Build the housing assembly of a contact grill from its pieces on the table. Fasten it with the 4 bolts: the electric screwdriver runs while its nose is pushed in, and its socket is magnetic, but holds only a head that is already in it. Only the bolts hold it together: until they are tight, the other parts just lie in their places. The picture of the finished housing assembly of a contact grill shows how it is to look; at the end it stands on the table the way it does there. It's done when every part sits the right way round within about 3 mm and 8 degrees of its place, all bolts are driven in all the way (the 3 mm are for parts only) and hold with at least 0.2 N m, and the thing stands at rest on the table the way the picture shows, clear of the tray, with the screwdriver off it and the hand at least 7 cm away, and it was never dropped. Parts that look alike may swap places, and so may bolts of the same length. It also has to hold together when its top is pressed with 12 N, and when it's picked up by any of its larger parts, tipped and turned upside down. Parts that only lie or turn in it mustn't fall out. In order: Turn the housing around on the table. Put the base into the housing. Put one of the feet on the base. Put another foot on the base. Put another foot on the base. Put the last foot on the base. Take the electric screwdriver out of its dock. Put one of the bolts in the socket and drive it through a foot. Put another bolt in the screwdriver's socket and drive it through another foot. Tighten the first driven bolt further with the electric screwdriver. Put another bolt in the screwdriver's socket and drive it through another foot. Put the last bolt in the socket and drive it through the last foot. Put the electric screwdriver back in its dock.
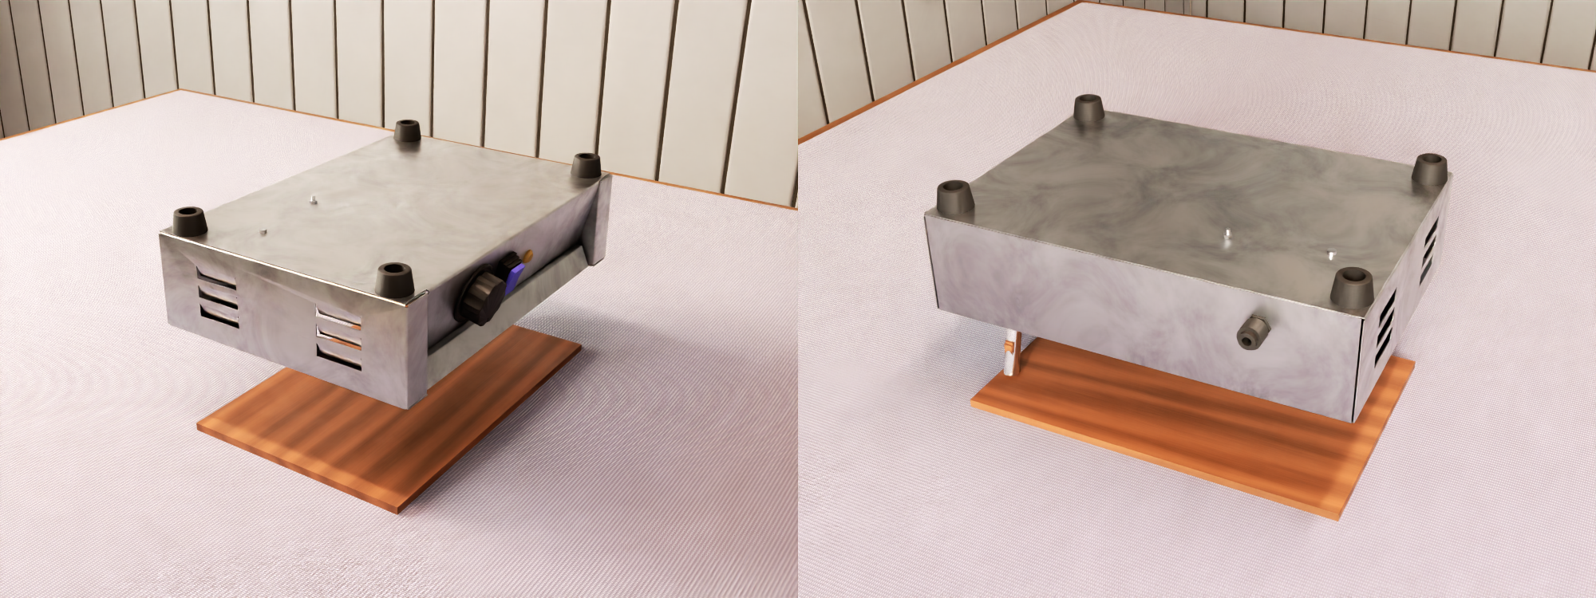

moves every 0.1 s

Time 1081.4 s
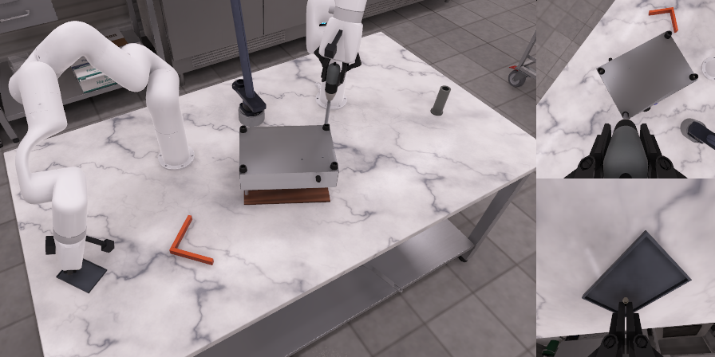C549 R365754391471595490531500405002e368645486 L544674496485594470409499542036e559631621

R522472507503497491500 L489488483500488500500
R528469510504496490500 L487485479500485500500
R533467512504495489500 L484484476500483500500
R536468513504495489500 L482483475499483500500
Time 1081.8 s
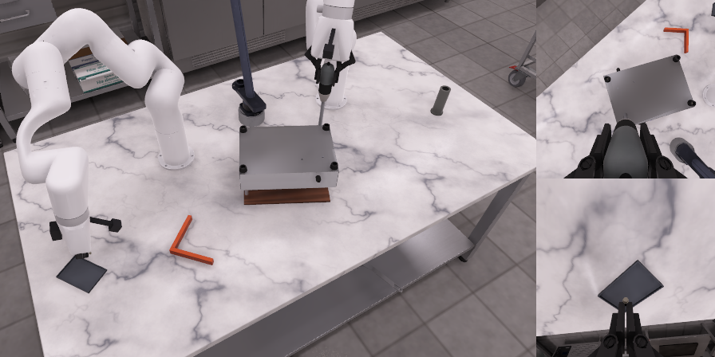C549 R377741395485599494537500407002e371640494 L538668486492594468402499520036e555627613

R538470515505495489500 L482484473499484500500
R540472517505496489500 L481485472499484499500
R542474518505496489500 L482488473500484500500
R544475517506495490500e494505509 L481490475499484500500
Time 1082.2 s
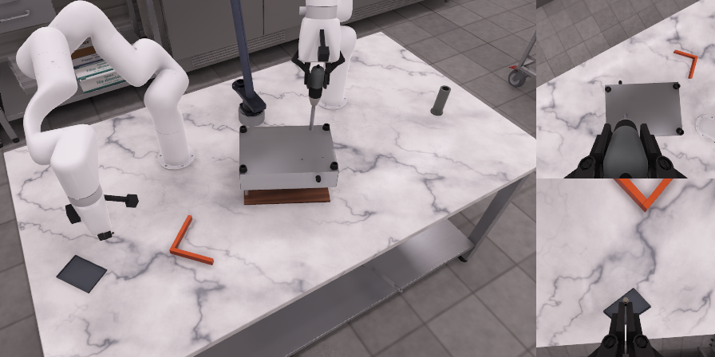C549 R394729403500600499543499410002e371639503 L530662474501594467400499496036e553624600

R545477517506495490500 L483492476499484500500
R547478518506496489500 L484496480500486500500
R547479519506496490500 L489499484500488500500
R548480520506495490500 L493501490499492500500
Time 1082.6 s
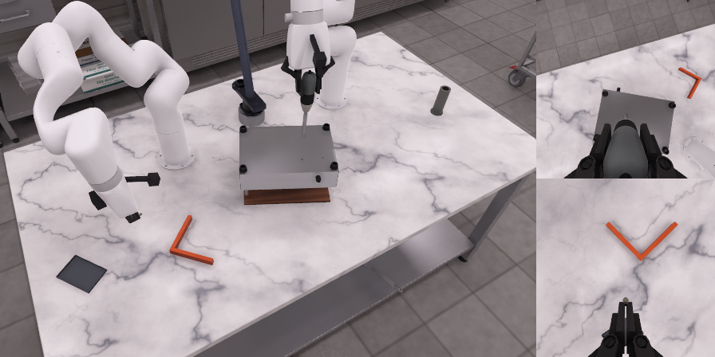C549 R414720411514599508548500412002e369641505 L524661466508594467403500476036e554622587

R549481520506495490500 L496501495499495500500
R547483519506496490500e493507493 L498499498
R548484518506496490500
R547485519506496491500
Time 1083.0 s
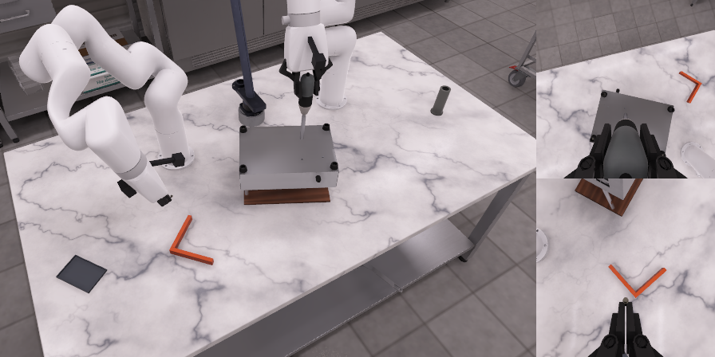C549 R434713419526595517554500416002e366643502 L524662465509594467404499473036e554622585

R547485519506495491500
R548486519506495491500
R548489519506496491500
R549491520506496491500e498505480
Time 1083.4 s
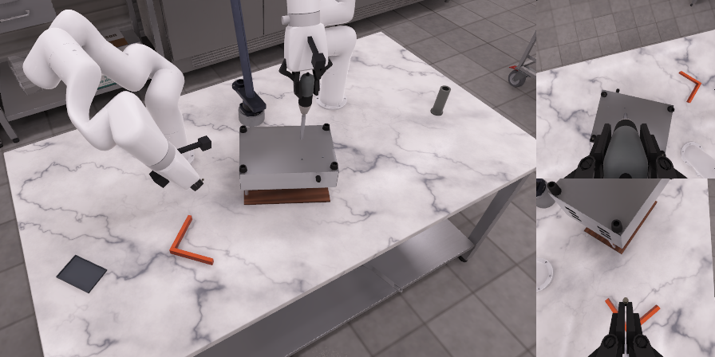C549 R452708427535590526559501419002e367644496 L524662465509594467404500473036e554622585

R547494519506496491500
R547495520506496491500
R546496521506496491500
R546497522507496491500
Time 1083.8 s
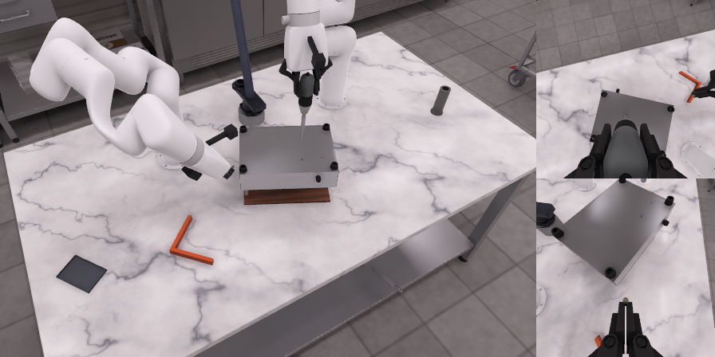C549 R475705437545581538564500424002e368645486 L524662465509594467404500473036e554622585

R547499524507496491500
R546501524507496491500
R547504525507496490500
R547507525507496491500e513509465
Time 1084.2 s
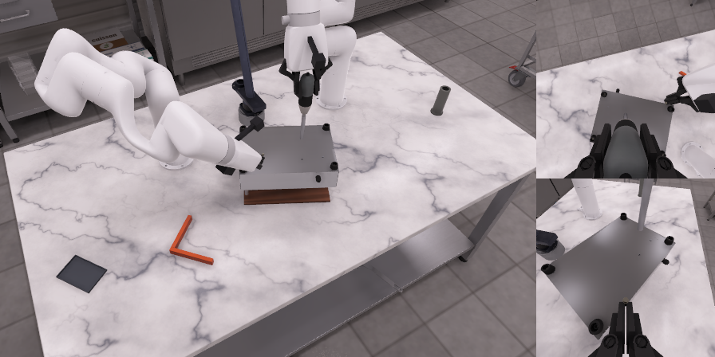C549 R495706448551570550570500428002e373646474 L524662465509594467404500473036e554622585

R546509525508496491500
R544512524508496491500
R539513521507497492500
R533513519506497493500
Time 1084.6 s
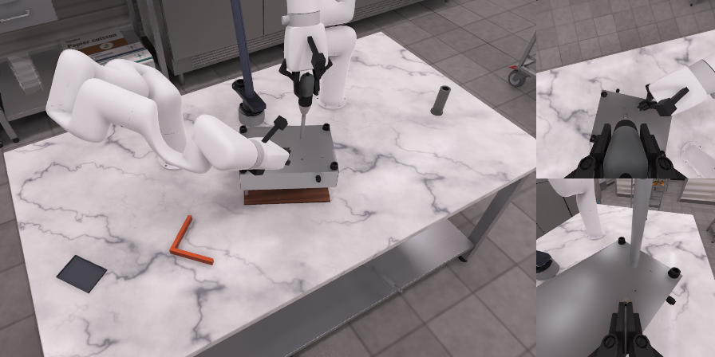C549 R513711458554557561574500433002e381651459 L524662465509594467404500473036e554622585

R526511516505497494500
R519510512504498495500
R513508508503499497500
R508506505502500498500
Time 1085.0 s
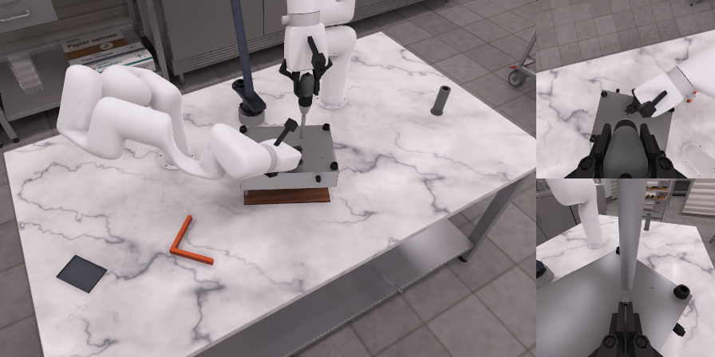C549 R521715464556550566577500436002e387656450 L524662465509594467404500473036e554622585

R505503502501500499500
hold
hold
hold
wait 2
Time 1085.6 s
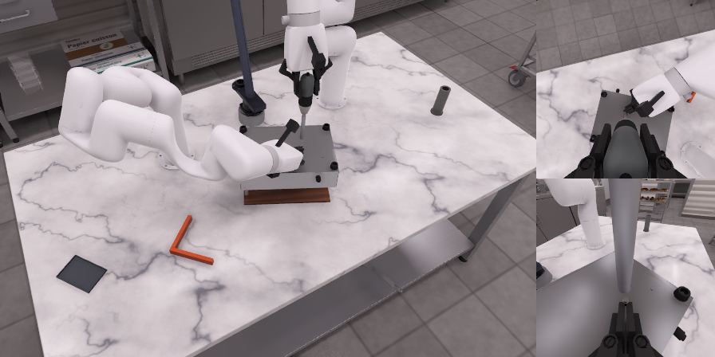C549 R521715464556550566577500436002e388657449 L524662465509594467404500473036e554622585

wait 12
R500499500
R500497499
R500495499
R500495499
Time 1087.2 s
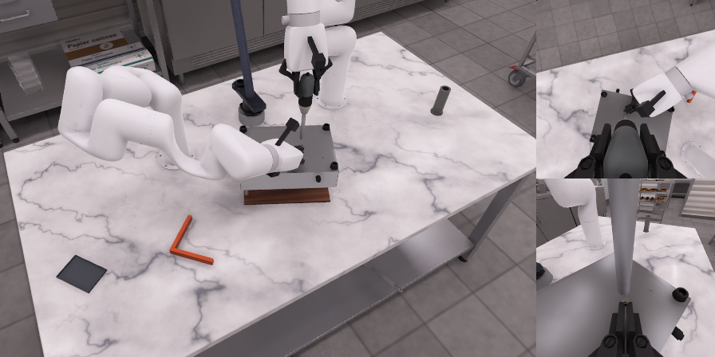C549 R521714464556550566577500436002e388656449 L524662465509594467404500473036e554622585

R500495500
R500495499
R499494499
R499494499
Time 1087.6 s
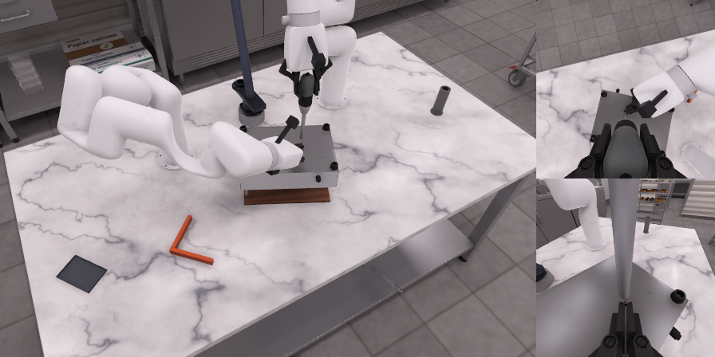C549 R521712463556550566577500436002e388656450 L524662465509594467404500473036e554622585

R500494499
R500495499
R500495499
R500494500
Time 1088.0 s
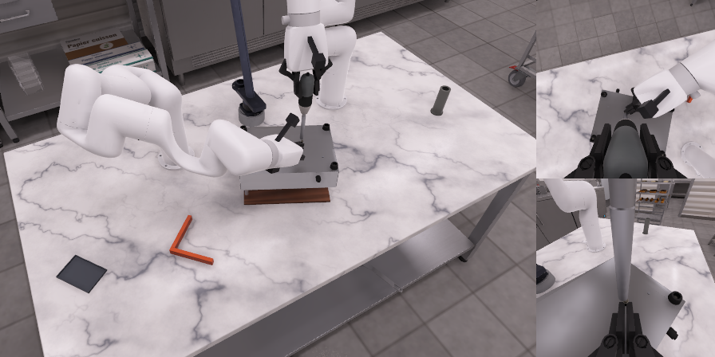C549 R521709463556550566577500436002e387655450 L524662465509594467404500473036e554622585

R500495501
R500497500
R500498500
R500497500
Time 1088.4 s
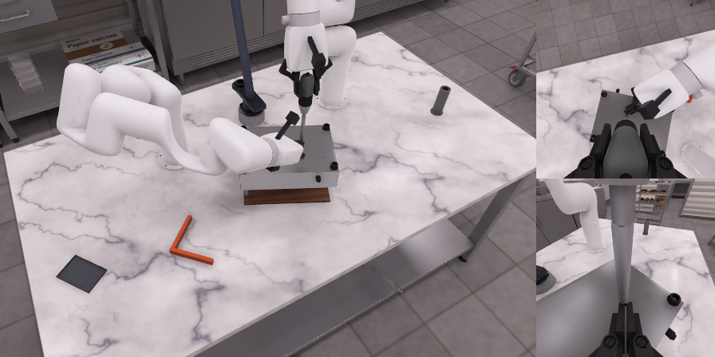C549 R521708463556550566577500436002e387655451 L524662465509594467404499473036e554622585

R500498500
R500500500 L500499500
hold
R500500500
hold
hold
hold
hold
hold
hold
R500499500
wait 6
R500499500
hold
R500498499500500499500
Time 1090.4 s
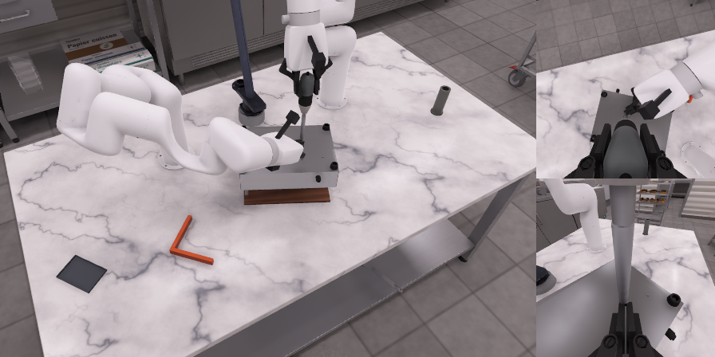C549 R521708463556550566577500436002e387655451 L524661465509594467404500473036e554622585

hold
hold
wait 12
L501500499
L502500499
